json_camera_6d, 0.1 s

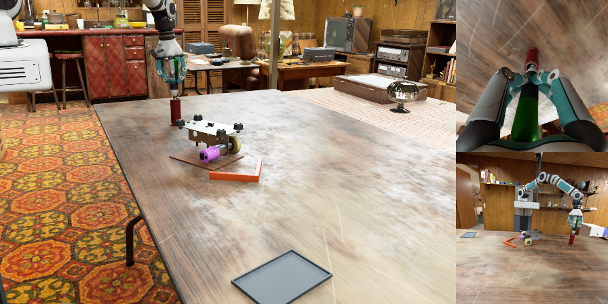R -209 -271 1488, 7 91 40, -23 -37 90, 24, tips 0 -15 144, 12 -4 143, 12 13 144, -12 23 147, -21 -10 148. Base. Camera 437, 0 -94 -35
{"arm": {"position": [-0.209, -0.271, 1.488], "rotation": [-0.971, 0.157, -0.179, -0.226, -0.375, 0.899], "gripper": 0.024, "thumb": [0.000, -0.015, 0.144], "index": [0.012, -0.004, 0.143], "middle": [0.012, 0.013, 0.144], "ring": [-0.012, 0.023, 0.147], "little": [-0.021, -0.010, 0.148]}, "base": [0.000, 0.000, 0.000]}

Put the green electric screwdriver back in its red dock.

{"arm": {"position": [-0.208, -0.266, 1.489], "rotation": [-0.971, 0.158, -0.178, -0.226, -0.376, 0.899], "gripper": 0.009, "thumb": [0.000, -0.005, 0.137], "index": [-0.003, 0.001, 0.132], "middle": [-0.001, 0.000, 0.133], "ring": [0.002, -0.003, 0.132], "little": [0.005, 0.002, 0.131]}, "base": [0.000, 0.000, 0.000]}
